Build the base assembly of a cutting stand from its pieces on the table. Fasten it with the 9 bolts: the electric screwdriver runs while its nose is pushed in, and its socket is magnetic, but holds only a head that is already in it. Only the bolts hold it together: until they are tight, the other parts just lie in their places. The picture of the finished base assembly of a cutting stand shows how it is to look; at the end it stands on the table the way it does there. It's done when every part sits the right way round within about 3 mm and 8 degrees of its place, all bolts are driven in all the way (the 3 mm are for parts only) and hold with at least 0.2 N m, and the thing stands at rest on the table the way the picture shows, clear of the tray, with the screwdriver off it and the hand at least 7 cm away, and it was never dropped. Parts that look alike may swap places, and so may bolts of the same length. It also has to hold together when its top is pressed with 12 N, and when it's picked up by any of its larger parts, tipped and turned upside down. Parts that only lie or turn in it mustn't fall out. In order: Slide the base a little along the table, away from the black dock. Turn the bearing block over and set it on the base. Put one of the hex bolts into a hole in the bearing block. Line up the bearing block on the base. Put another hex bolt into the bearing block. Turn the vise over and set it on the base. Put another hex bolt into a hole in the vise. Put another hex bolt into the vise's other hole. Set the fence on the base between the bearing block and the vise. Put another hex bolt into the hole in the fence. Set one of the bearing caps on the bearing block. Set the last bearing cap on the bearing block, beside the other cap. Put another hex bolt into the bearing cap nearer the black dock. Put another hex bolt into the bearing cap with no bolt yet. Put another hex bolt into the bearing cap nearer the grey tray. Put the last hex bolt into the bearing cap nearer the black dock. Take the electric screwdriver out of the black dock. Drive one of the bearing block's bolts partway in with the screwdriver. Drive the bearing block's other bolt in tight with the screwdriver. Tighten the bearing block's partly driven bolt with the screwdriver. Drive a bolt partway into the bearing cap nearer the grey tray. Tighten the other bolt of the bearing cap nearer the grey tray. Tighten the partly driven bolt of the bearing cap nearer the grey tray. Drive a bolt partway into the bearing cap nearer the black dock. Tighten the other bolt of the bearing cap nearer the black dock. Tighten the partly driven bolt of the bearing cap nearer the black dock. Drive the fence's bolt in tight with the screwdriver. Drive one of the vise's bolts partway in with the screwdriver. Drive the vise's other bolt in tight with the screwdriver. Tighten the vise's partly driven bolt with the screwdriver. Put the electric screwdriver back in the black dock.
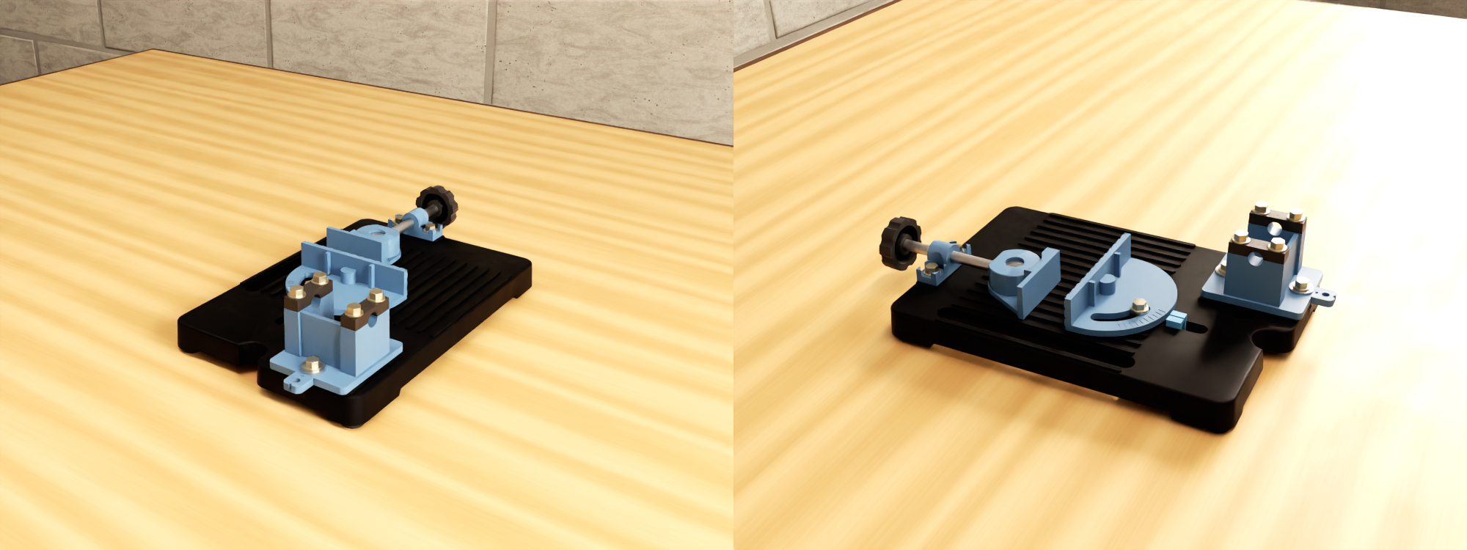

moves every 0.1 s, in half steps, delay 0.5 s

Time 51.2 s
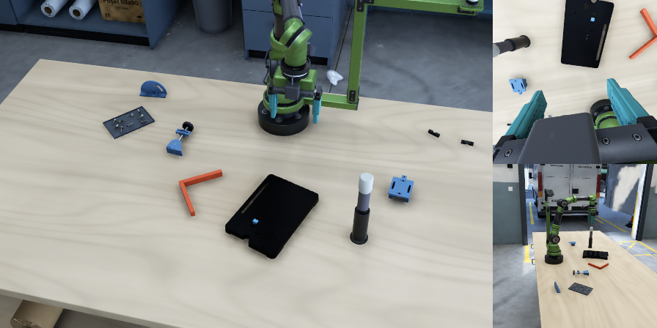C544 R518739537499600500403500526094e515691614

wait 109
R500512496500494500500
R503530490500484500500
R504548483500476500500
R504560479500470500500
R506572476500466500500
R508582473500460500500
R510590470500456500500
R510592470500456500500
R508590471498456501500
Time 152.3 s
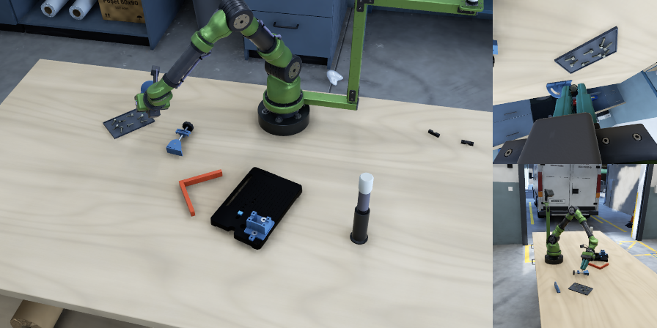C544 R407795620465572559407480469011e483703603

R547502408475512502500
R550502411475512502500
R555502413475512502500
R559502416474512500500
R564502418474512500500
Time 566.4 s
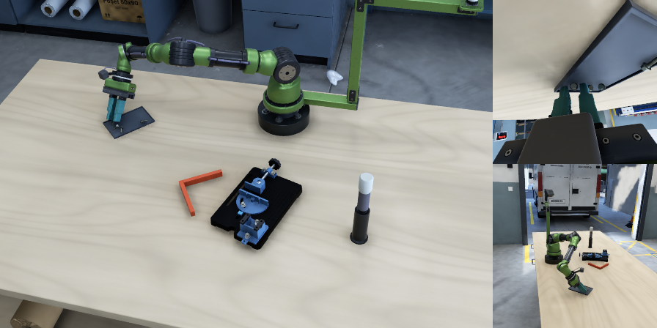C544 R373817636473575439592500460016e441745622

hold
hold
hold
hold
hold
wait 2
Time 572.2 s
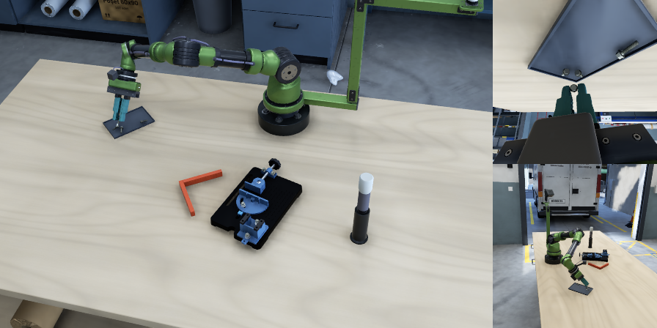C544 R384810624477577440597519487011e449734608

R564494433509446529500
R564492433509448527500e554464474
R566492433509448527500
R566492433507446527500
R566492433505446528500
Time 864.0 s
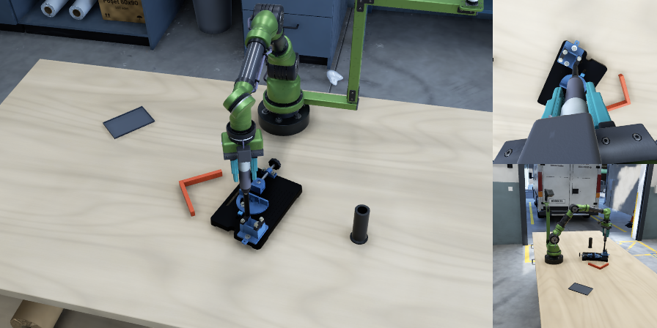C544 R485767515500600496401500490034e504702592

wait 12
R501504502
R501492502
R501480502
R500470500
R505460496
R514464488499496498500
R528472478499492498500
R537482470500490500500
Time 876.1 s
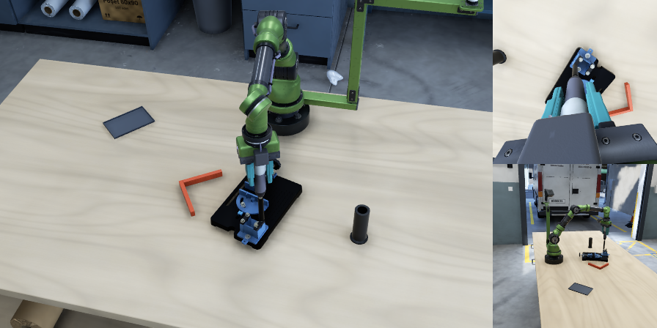C544 R495765509501600495402500481034e506704588

hold
R500508500
hold
hold
hold
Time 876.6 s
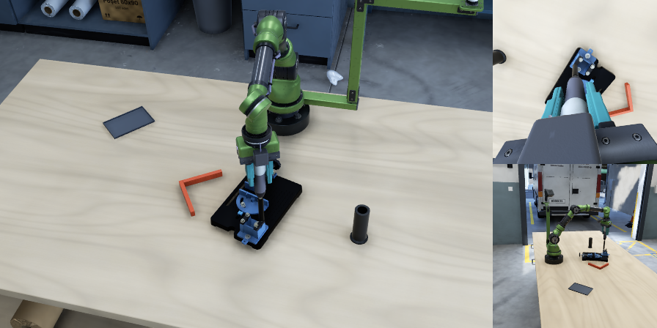C544 R495765509501600495402500481034e506704588

hold
hold
hold
hold
hold
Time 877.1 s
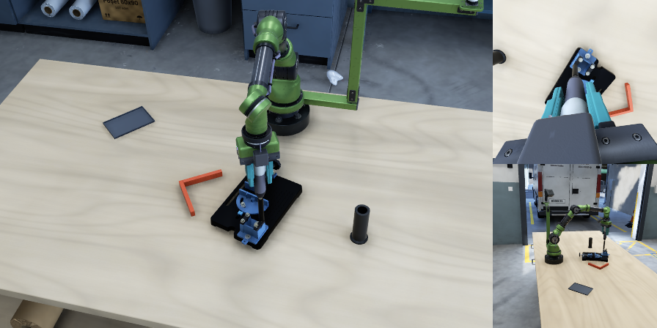C544 R495765509501600495402500481034e506704588

hold
hold
hold
hold
hold
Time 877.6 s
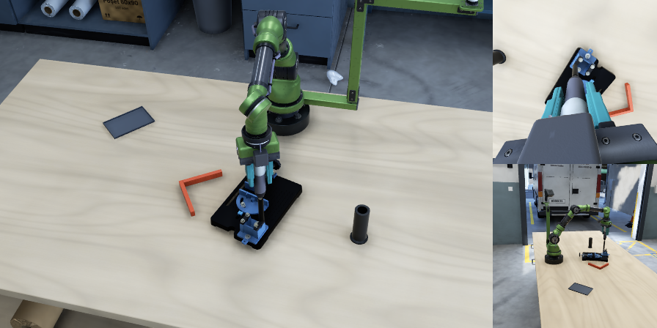C544 R495765509501600495402500481034e506704588

hold
hold
hold
hold
hold
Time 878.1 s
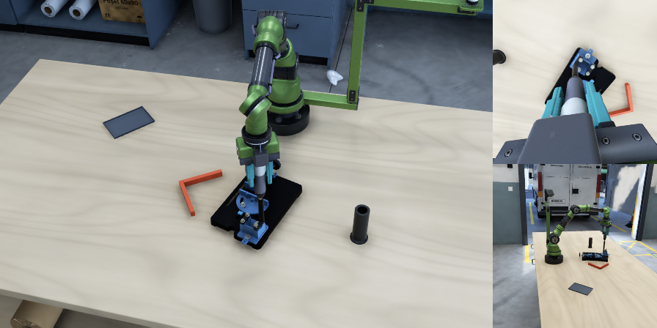C544 R495766509501600495402500481034e506704588

hold
hold
hold
hold
hold
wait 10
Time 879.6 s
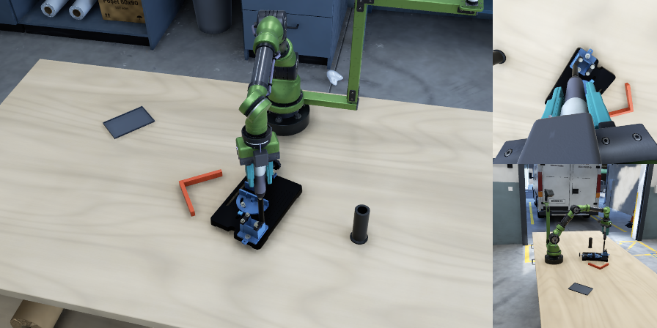C544 R495766509501600495402500481034e506704588

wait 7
R500496500
R500484500
R500472500
R499460498
R495466487
R488474470500502500500
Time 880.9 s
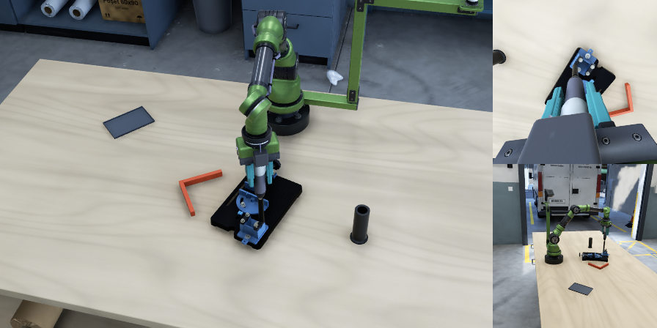C544 R495765509501600495402500481034e506704588

R486482465
R488486470500502500500
R493492481
R497496493
hold
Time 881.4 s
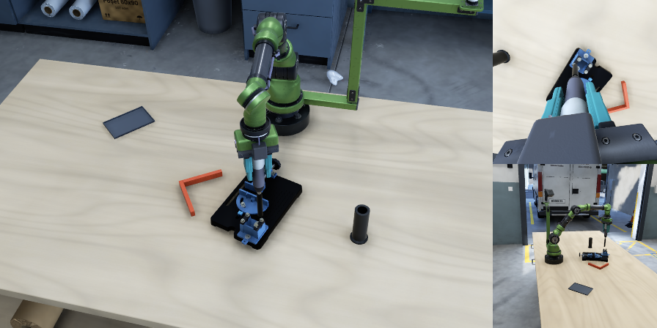C544 R493758506501600496402500482034e506707584

hold
hold
hold
hold
hold
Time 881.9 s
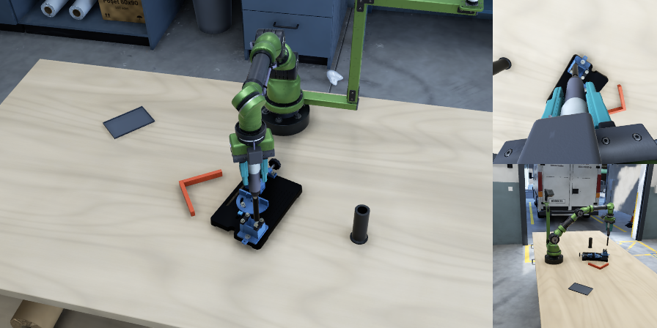C544 R492756501501600496401500483034e505712579

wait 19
R499500503
R497504510
R497510514500502500500
R499518513
R499520509
R500518504
R499514503
R498508501
hold
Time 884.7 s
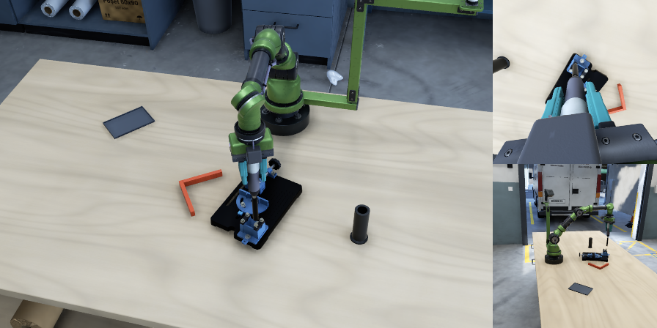C544 R491758503501600496401500484034e505709582

hold
hold
hold
hold
hold
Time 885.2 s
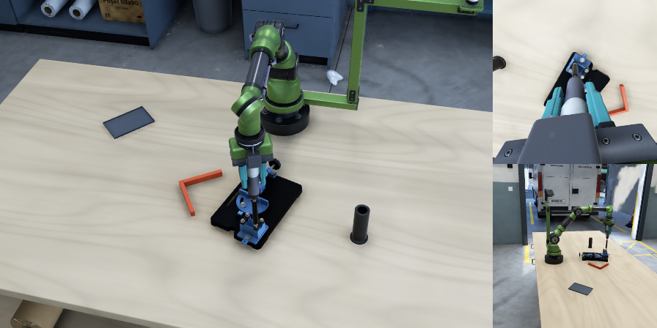C544 R491762504501600496401500484034e505708583

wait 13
R500502500
R502504499
R500506500
R500504500
R502500499
R503500497
R503500497
R503500497
R504498499
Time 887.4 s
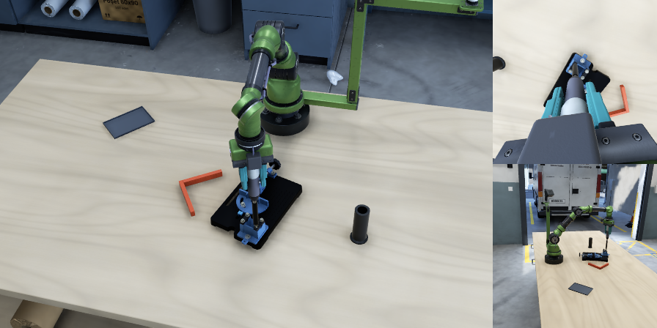C544 R491763504501600496401500484034e504708583

hold
hold
hold
hold
hold
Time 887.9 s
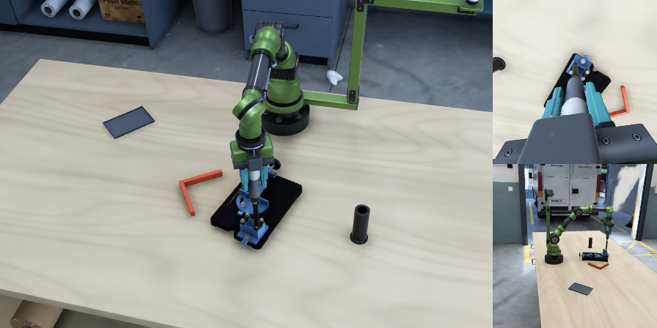C544 R492764504501600496401500484034e505709582

hold
hold
hold
hold
hold
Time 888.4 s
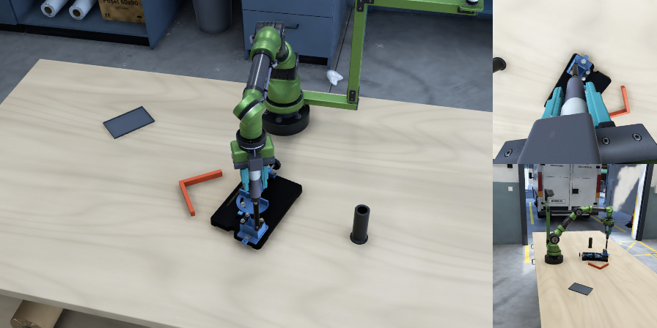C544 R492764504501600496401500484034e505709582

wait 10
R500500500
R498504501
R498508501
R500510500
R500512500
hold
hold
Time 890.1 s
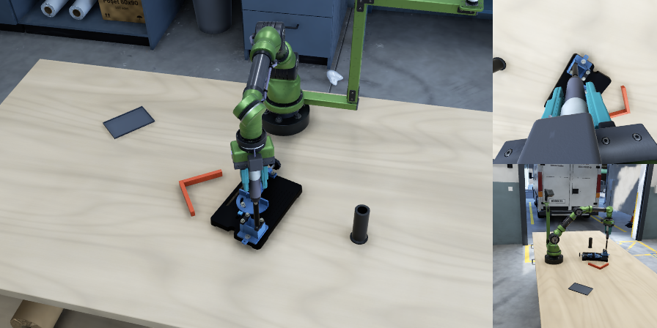C544 R492764504501600496401500484034e505709582

hold
hold
hold
hold
R499508498
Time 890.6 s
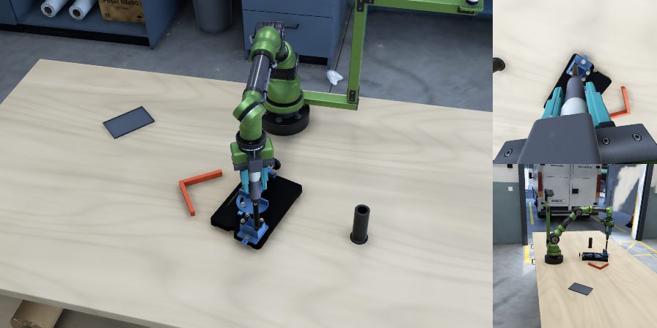C544 R491765504501600496401500484034e505709583

hold
R500508500
hold
hold
R500508500
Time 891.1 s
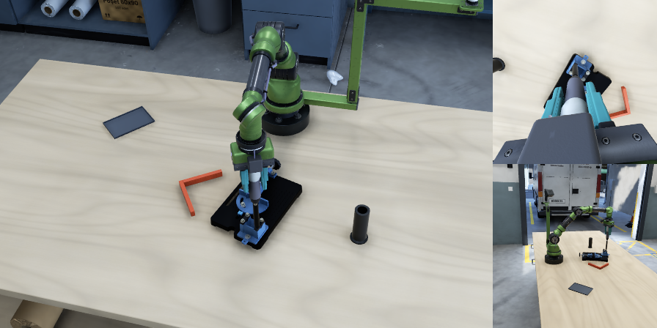C544 R491765504501600496401500484034e505709582

R498508501
hold
R500508500
hold
hold
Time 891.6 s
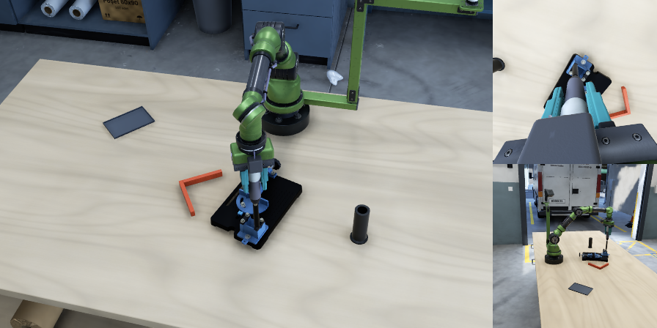C544 R491765504501600496401500484034e505709582

hold
hold
hold
hold
hold
